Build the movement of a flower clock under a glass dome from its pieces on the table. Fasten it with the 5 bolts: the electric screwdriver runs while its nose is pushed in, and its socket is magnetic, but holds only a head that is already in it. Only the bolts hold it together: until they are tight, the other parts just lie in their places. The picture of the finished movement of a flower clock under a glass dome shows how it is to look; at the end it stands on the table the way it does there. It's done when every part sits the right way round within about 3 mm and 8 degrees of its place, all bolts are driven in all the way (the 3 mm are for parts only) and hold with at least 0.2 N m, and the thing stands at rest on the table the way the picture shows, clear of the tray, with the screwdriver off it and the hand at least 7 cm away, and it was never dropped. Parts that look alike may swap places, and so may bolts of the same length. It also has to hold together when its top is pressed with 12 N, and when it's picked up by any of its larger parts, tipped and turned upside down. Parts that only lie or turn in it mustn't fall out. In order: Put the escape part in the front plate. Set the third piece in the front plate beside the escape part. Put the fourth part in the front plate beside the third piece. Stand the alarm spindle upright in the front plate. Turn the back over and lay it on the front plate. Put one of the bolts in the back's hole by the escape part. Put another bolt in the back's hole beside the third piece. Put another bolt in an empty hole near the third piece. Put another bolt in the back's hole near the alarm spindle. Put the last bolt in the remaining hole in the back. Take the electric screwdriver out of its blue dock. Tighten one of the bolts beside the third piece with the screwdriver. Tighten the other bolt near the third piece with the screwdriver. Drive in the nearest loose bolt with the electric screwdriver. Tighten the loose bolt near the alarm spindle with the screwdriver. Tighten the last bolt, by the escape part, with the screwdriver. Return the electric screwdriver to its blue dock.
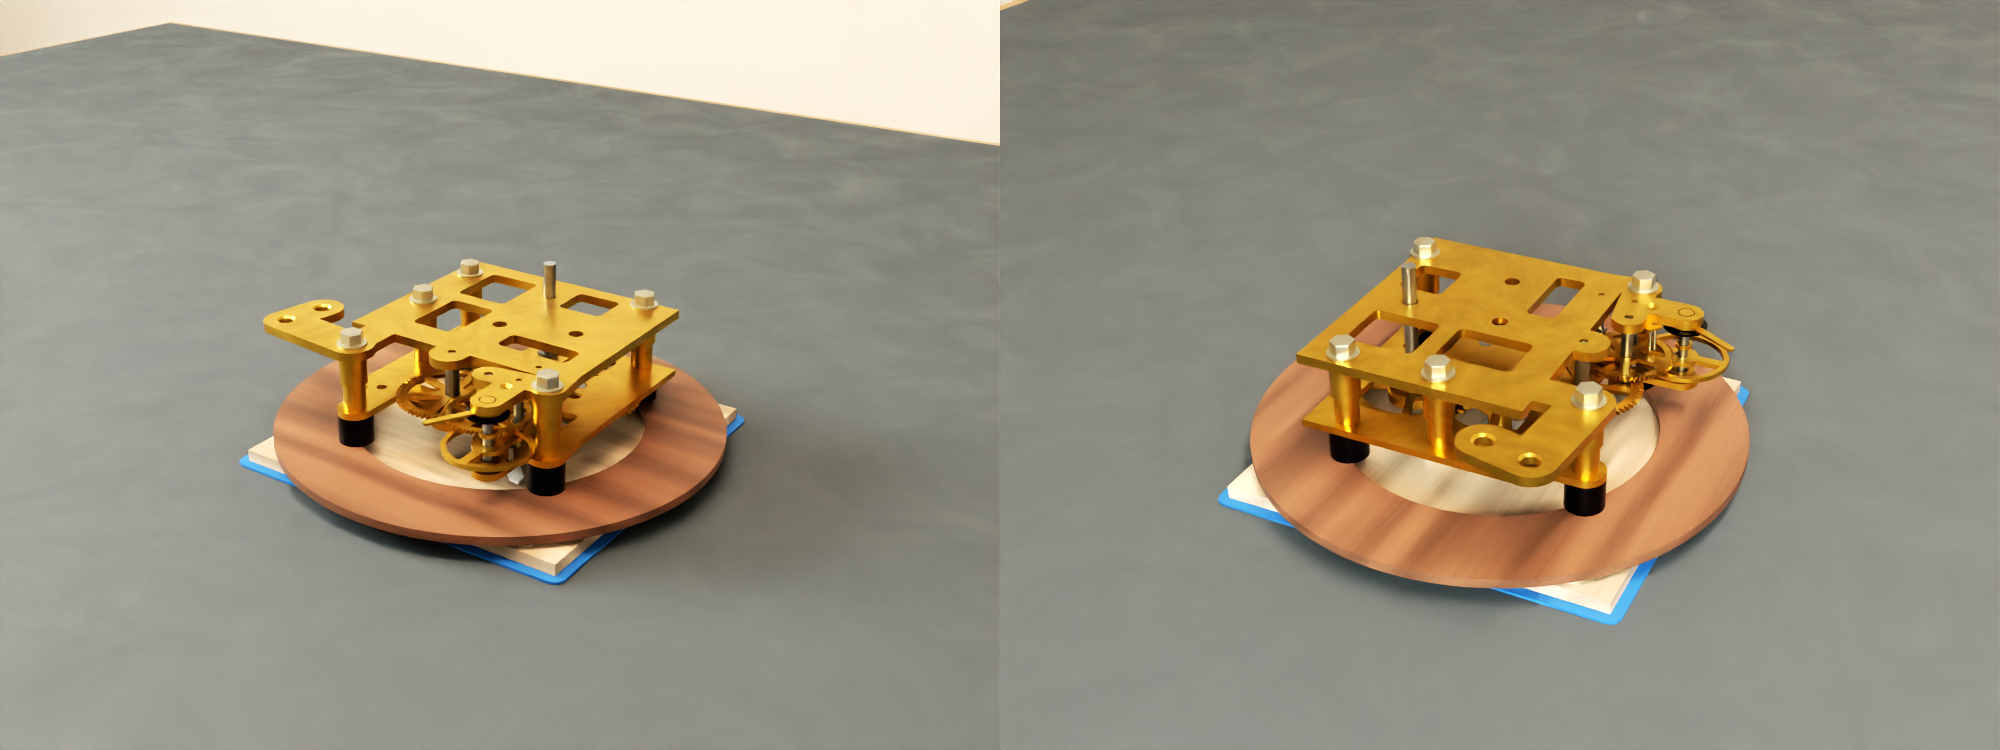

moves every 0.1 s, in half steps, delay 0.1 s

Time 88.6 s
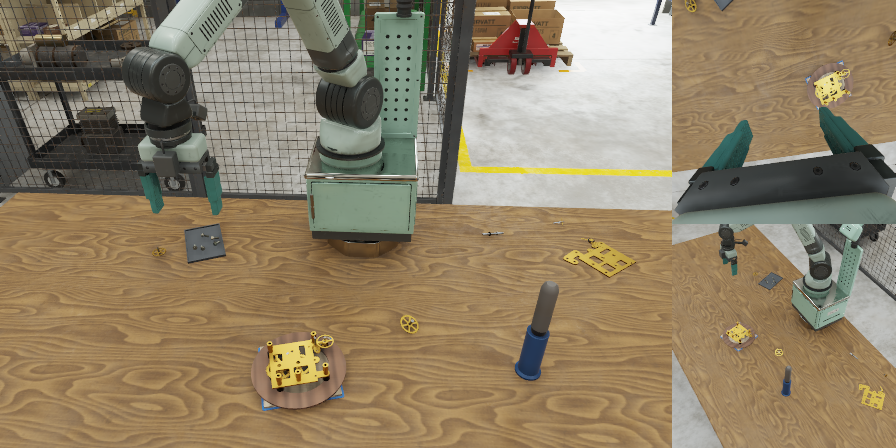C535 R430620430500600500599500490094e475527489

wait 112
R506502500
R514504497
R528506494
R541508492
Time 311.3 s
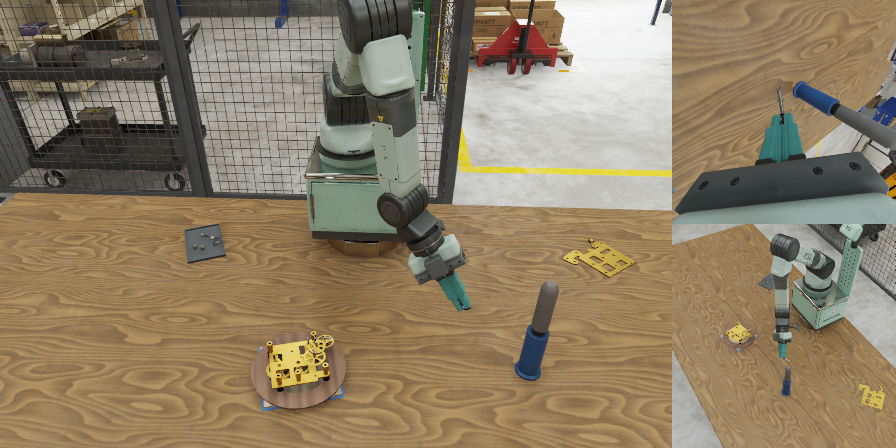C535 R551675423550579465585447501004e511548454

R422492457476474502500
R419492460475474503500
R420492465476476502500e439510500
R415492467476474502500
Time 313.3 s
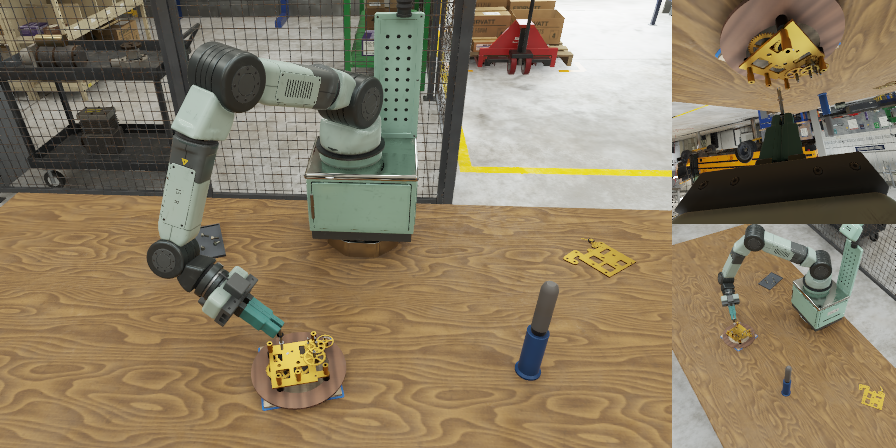C535 R464675410579552468538499592004e448574457

R493536502
R499528499
R500520500500500500500
R500514500
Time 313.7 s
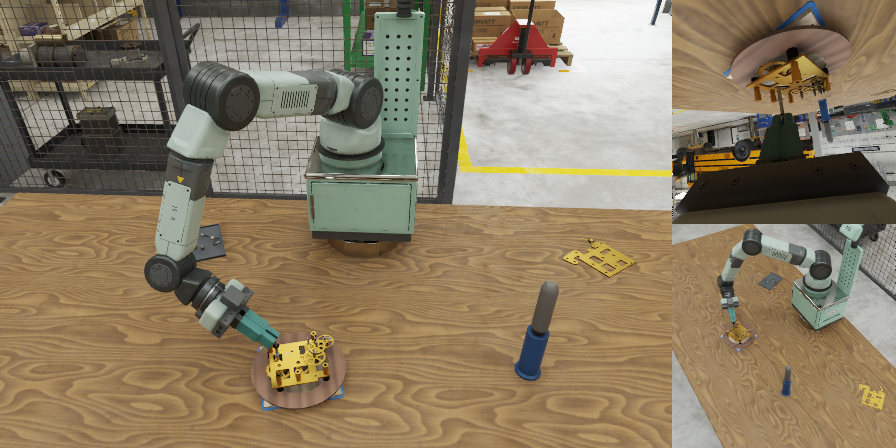C535 R464681410580551468538500593004e446580456

R500510500
hold
hold
hold
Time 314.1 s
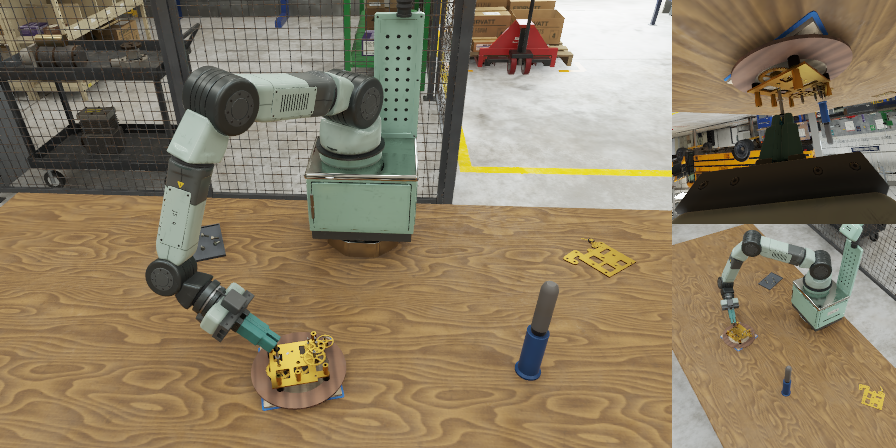C535 R464682410580551468538500593004e446581455

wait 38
R500502500
R501506501
R501506501
R500506500
hold
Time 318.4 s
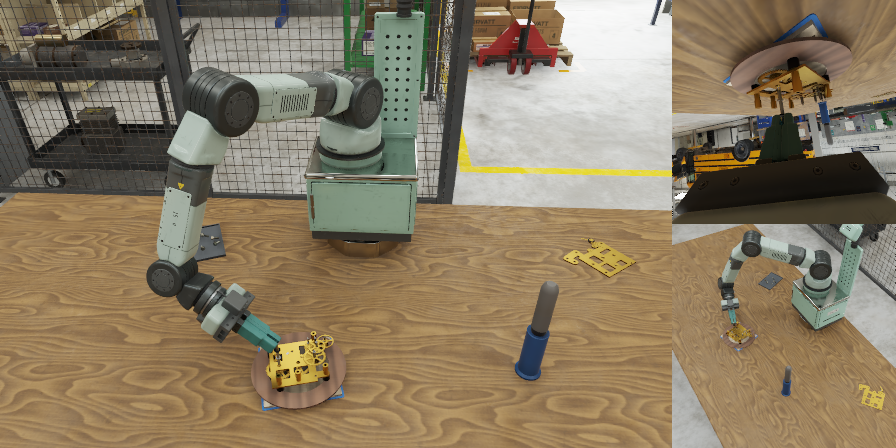C535 R464683410580551468538500593004e446582455

R500504500
hold
hold
hold
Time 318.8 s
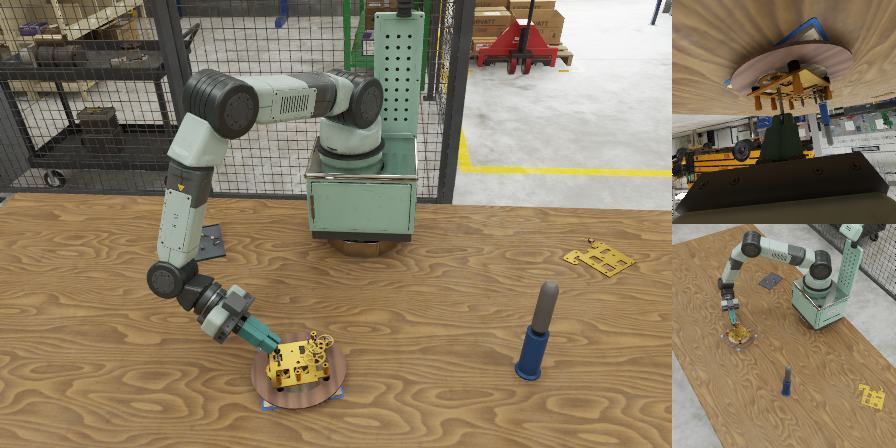C535 R464684410580551468538500593004e446582455

R500502500
hold
hold
R500502500
R500504500
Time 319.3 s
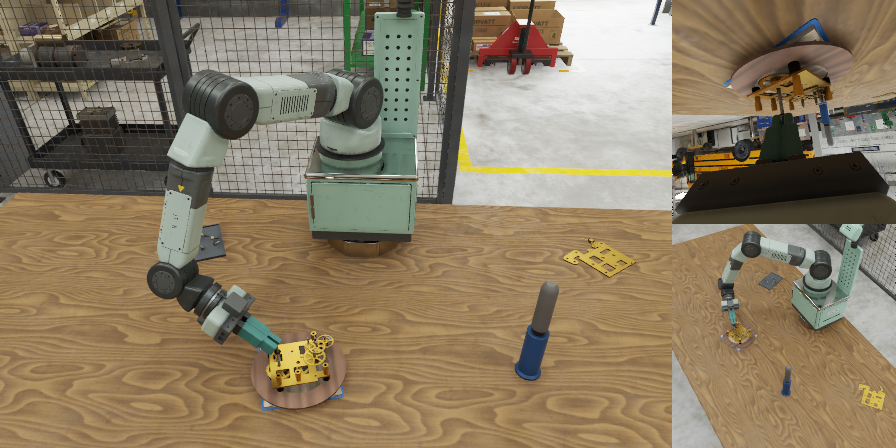C535 R464684410580551468538500593004e446583455

R500506500
R500506500
R500508500
R500510500
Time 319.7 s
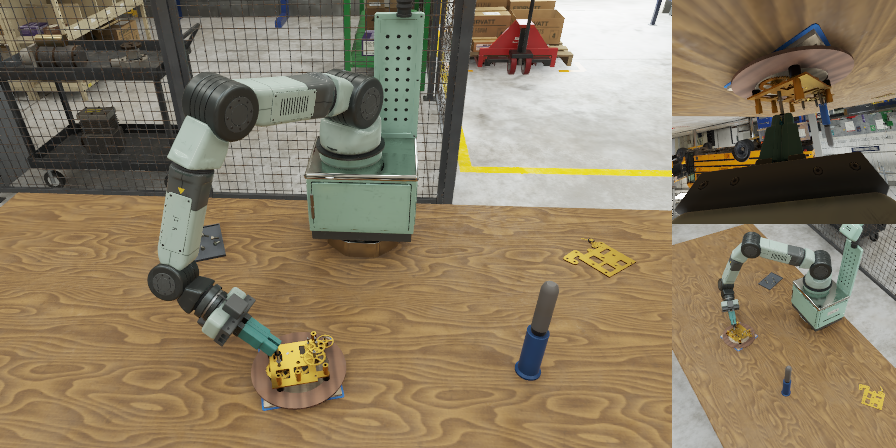C535 R464686410580551468538500593004e445584455

R500510500
R500508500
R500506500
R500504500
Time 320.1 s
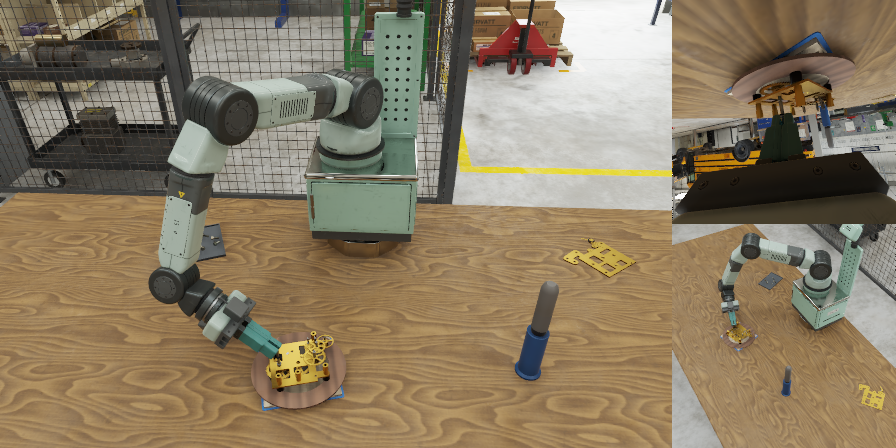C535 R464688410580551468538500593004e445585454

R500504500
R500504500
R500504500
hold
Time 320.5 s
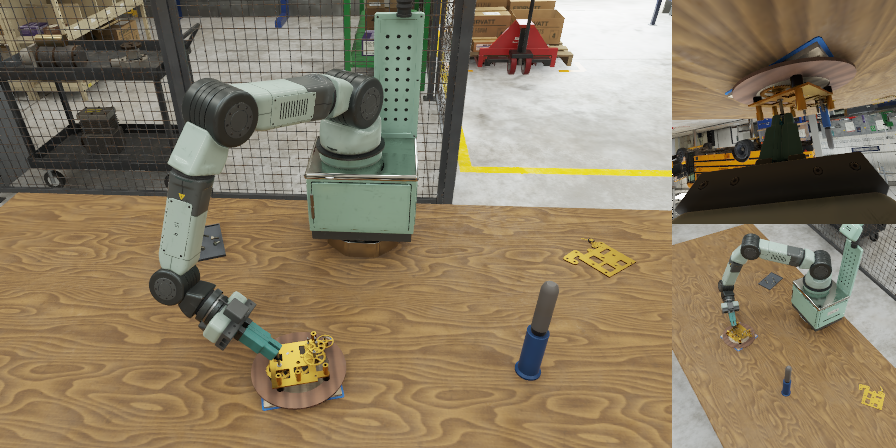C535 R464688410580551468538500593004e445586454

hold
hold
hold
hold
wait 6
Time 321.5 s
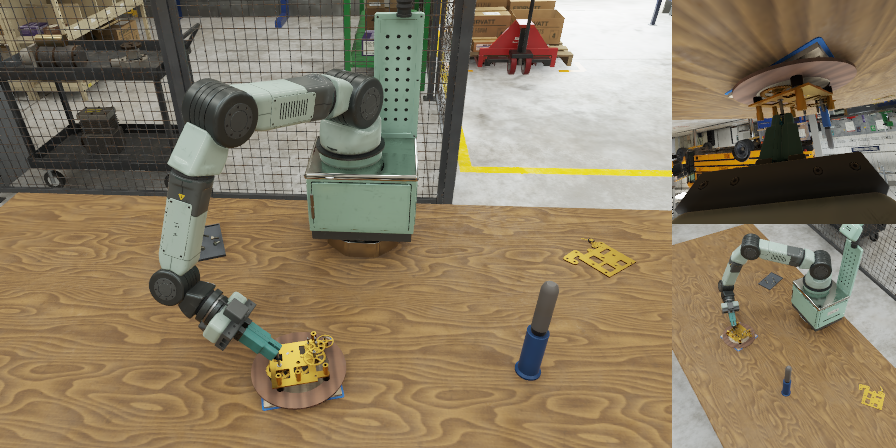C535 R464688410580551468538500593004e445586454

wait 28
R500500500500500500515
R500500500500500500509
hold
hold
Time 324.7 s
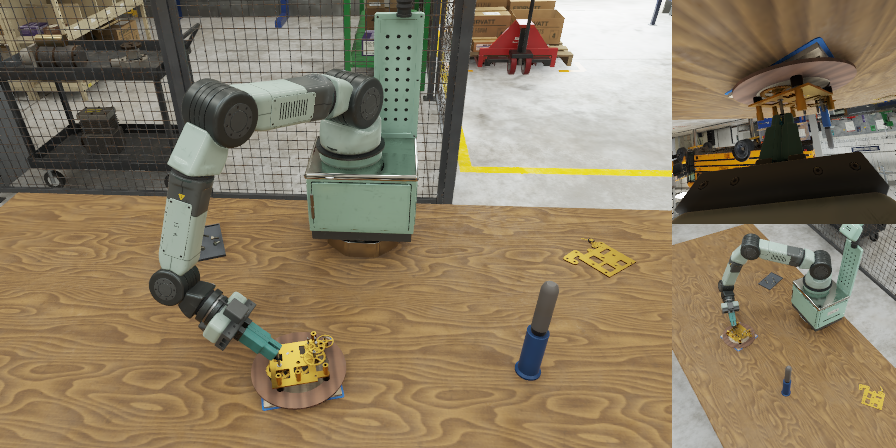C535 R464688410580551468538500593016e445586454

R500498500
R497492503
R494486503
R490478504
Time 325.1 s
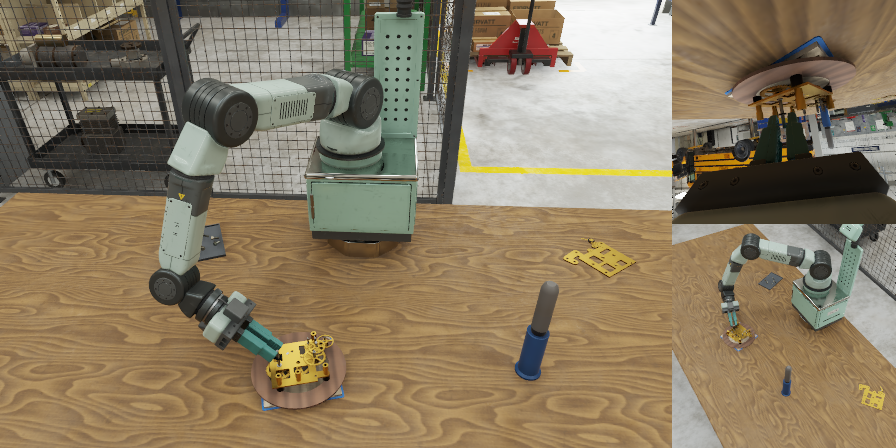C535 R463687410580551468538500593013e445585455

R487472504
R486470503
R486472503500500500527
R490476504
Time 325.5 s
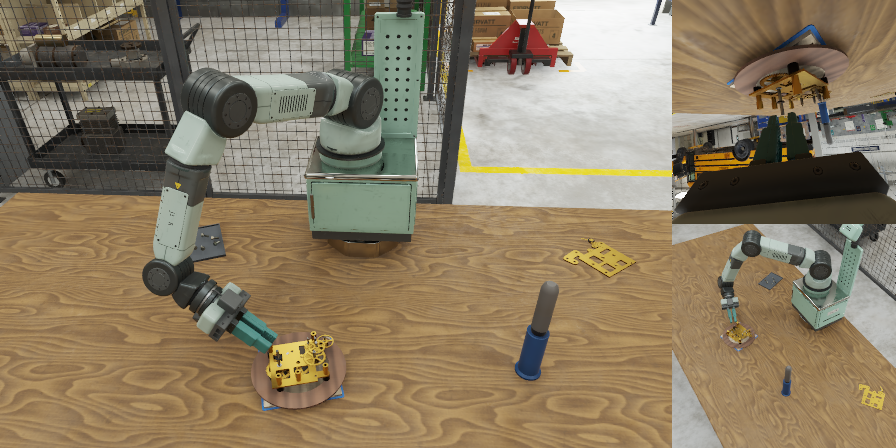C535 R461682411580551468538500593013e445580456

R493482504
R497490503
R499496501
hold
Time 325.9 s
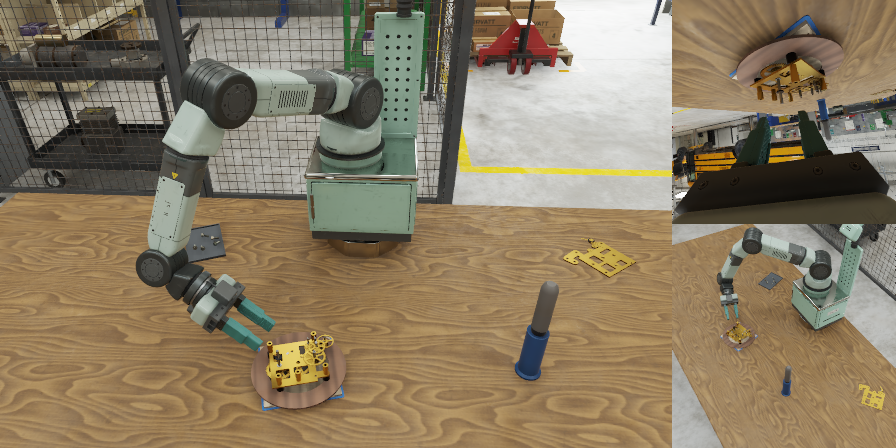C535 R459679412580551468538500593040e445578457

hold
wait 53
R500496500
R499488501
R507482501500498503500
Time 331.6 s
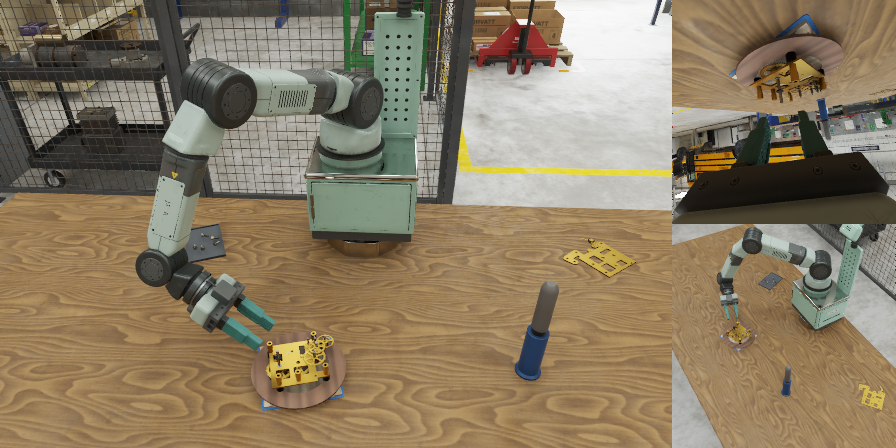C535 R459678412580551468538500593040e445578457

R525482500497496506500
R548484496496496510500
R566488498496496513500
R582492496496494516500
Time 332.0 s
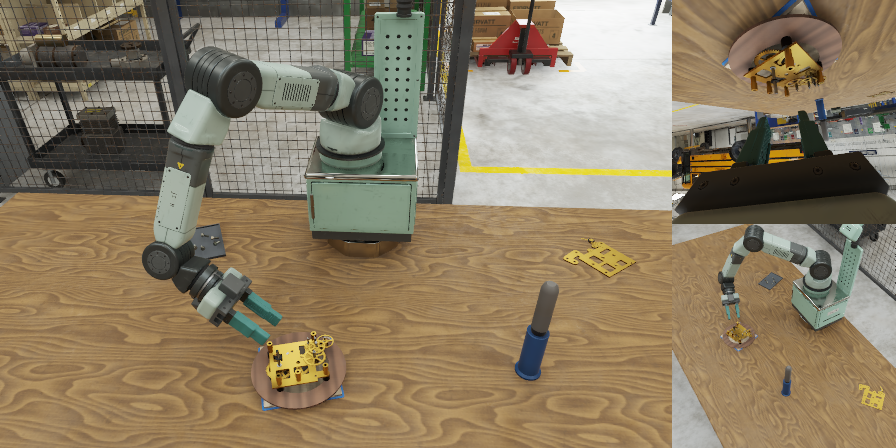C535 R466674412577555468536504593040e451570457

R595496497495492517500
R600498500495490517500
R606500503496490518500
R605500504496490518500
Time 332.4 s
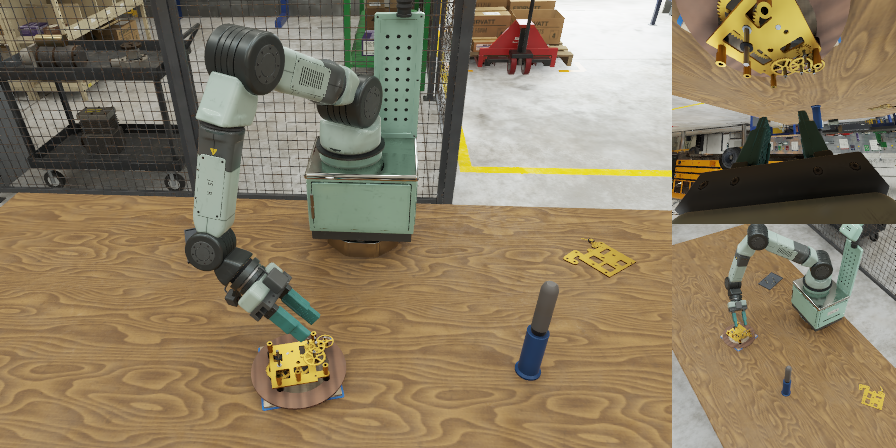C535 R486674411572563471529511595040e464561454

R603500508495490520500
R605500512495488520500
R602502515496488518500
R602504518496488518516
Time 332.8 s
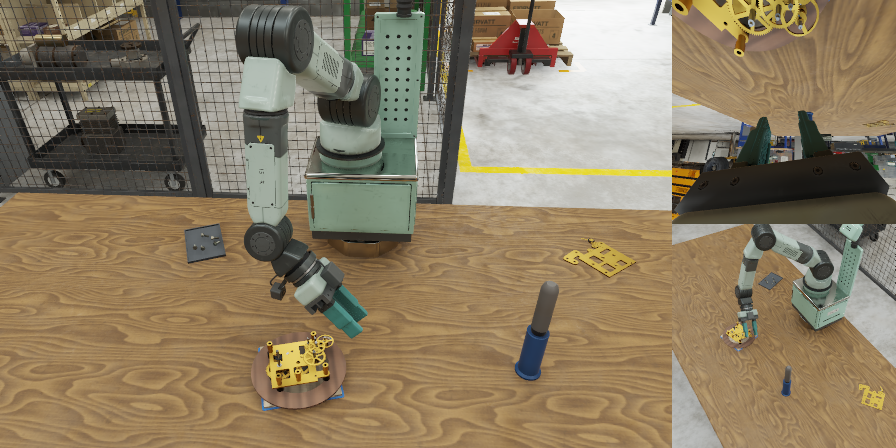C535 R506674413566570473521517596040e474555453

R605502521496488518500
R604502525497488517500
R602504527497488517500
R602506529497488517500
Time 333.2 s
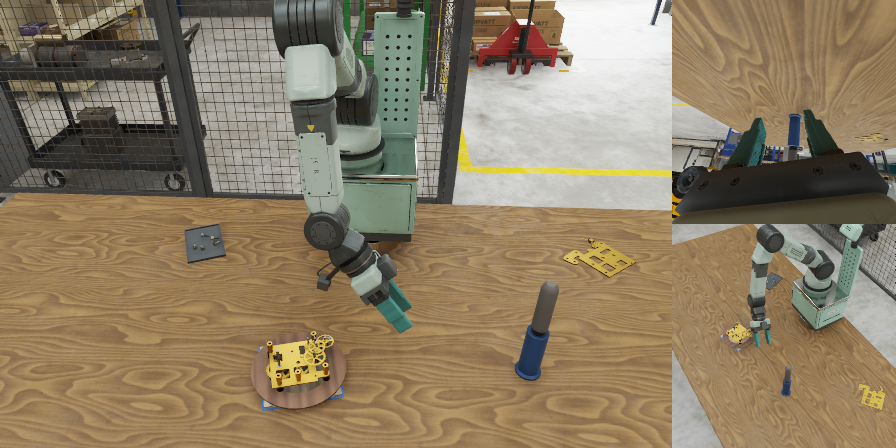C535 R527674417558578477510522597056e487550453

R600504532497488517500
R598504537499488518500
R598504539499486518500
R598504542497486517500
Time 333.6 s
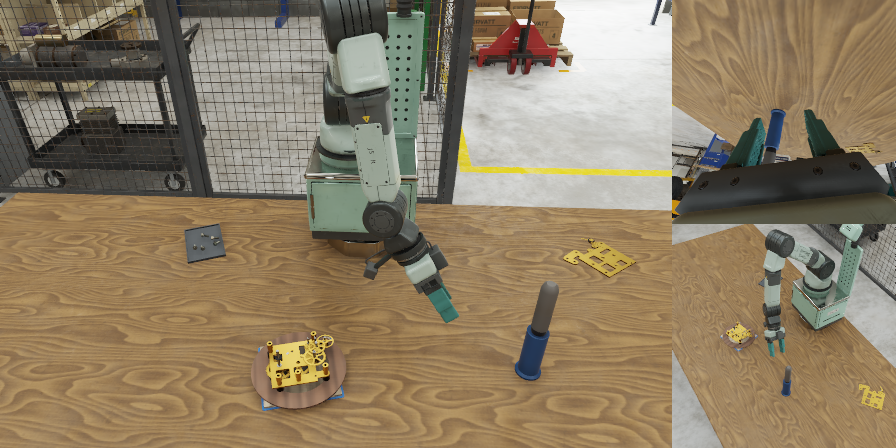C535 R548676424550584480499524597056e505548454

R593504542497488517500
R593506545499486518500
R596506551499486518500
R591506552500486517500
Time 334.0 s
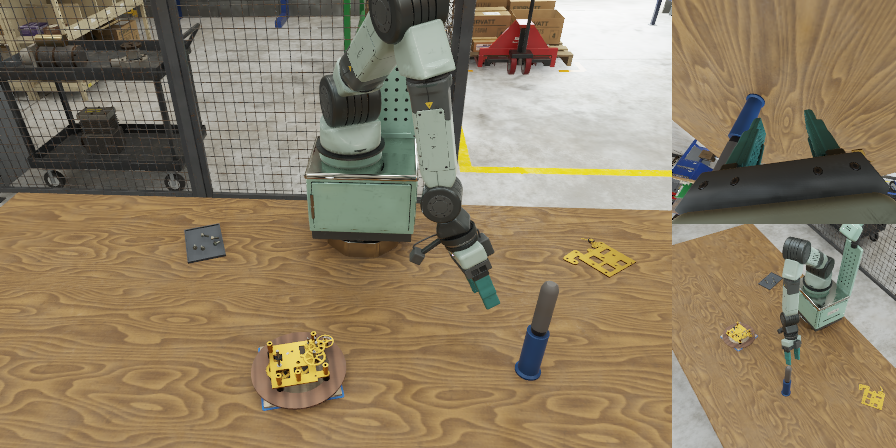C535 R570677434539591484484524596056e531546462

R590506557500486517500
R586506558502486516500
R589506561502486516500
R589506561502484516500
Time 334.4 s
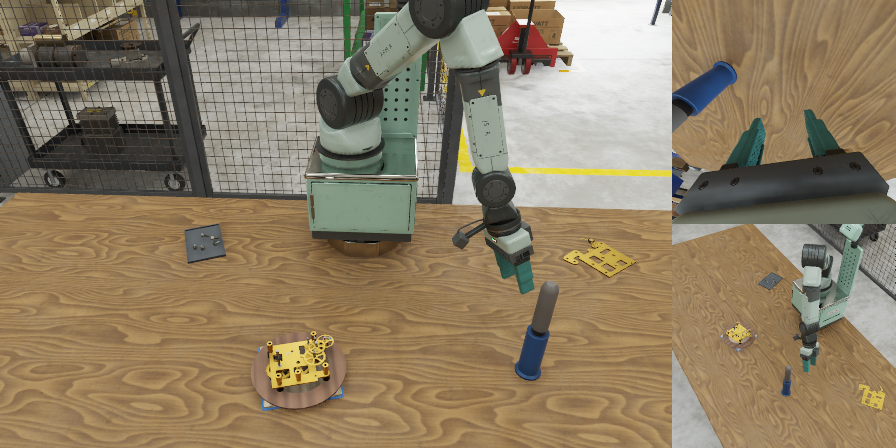C535 R589678446529595488472520594056e546548470

R586506564502484516500
R584508565502484516500
R580508567502486516500
R580510569502486516500
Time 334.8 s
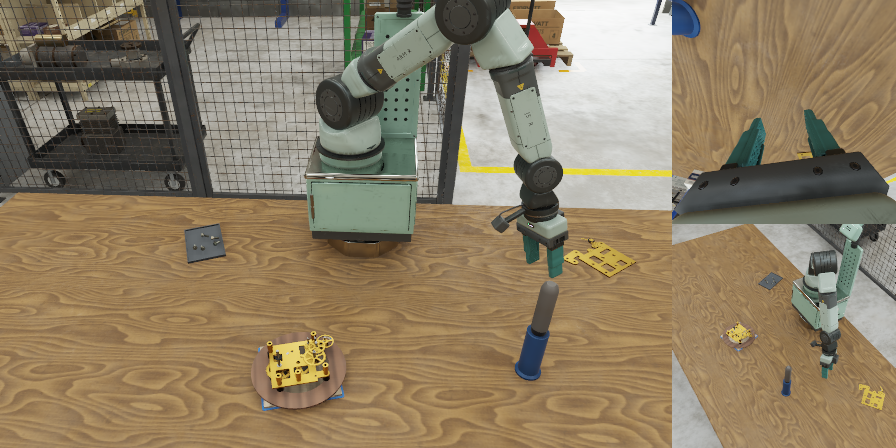C535 R605679458520598492461516591056e554551473

R576510574504484515500
R573512577504484515500
R568512577503486514500
R563512575504486513500
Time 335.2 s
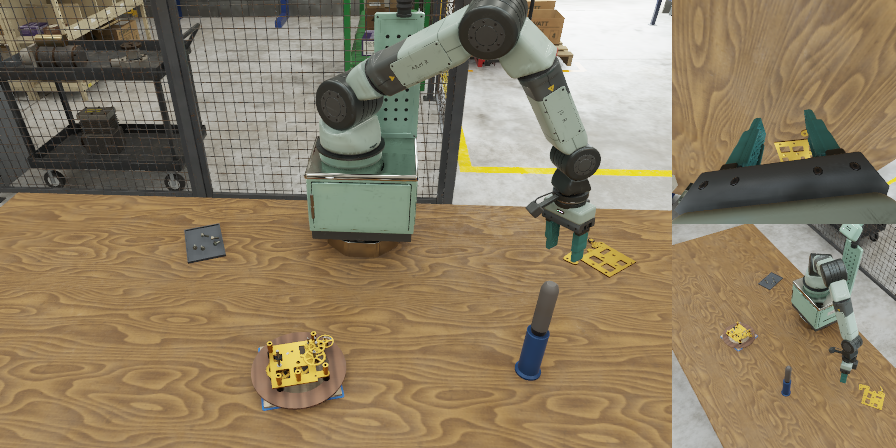C535 R622682475508600496448508585056e568561479

R555514564504488510500
R545518552503490508500
R533524540503492506500
R520528522501496504500
